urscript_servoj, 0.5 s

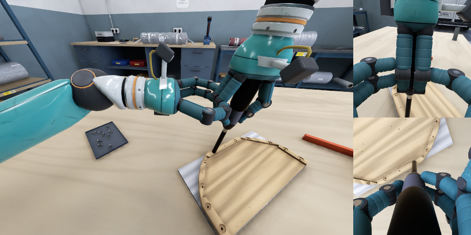R joints 77 42 -65 103 82 -87 -31, 424 -61 148, -1 10 -100, -26 96 10, 19, tips 0 -17 144, 12 19 146, -12 18 146. L joints 25 32 -30 110 95 -37 35, 415 -28 191, 26 -96 -10, -97 -26 0, 37, tips 0 28 130, 12 -26 132, -12 -26 132. Torso joints 486. Base. Head 12 36. Camera 194 18 298, 79 16 -59, 20 -98 0
servoj([1.3393, 0.7378, -1.1397, 1.7939, 1.4275, -1.5200, -0.5378]) # right
rq_move(217) # right
set_thumb([0.000, -0.017, 0.144]) # right
set_index([0.012, 0.019, 0.146]) # right
set_middle([-0.012, 0.018, 0.146]) # right
servoj([0.4308, 0.5625, -0.5285, 1.9247, 1.6646, -0.6415, 0.6084]) # left
rq_move(181) # left
set_thumb([0.000, 0.028, 0.130]) # left
set_index([0.012, -0.026, 0.132]) # left
set_middle([-0.012, -0.026, 0.132]) # left
set_torso([0.486])
set_base([0.000, 0.000, 0.0000])
set_head([0.2052, 0.6290])

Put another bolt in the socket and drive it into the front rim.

servoj([1.1780, 0.8970, -1.0276, 1.7792, 1.5767, -1.3394, -0.7765]) # right
rq_move(247) # right
set_thumb([0.000, 0.010, 0.129]) # right
set_index([0.012, -0.005, 0.136]) # right
set_middle([-0.012, -0.004, 0.137]) # right
servoj([0.4280, 0.6880, -0.5127, 2.0177, 1.6051, -0.6751, 0.7538]) # left
rq_move(130) # left
set_thumb([0.000, 0.040, 0.138]) # left
set_index([0.012, -0.040, 0.141]) # left
set_middle([-0.012, -0.040, 0.140]) # left
set_head([0.2039, 0.6290])
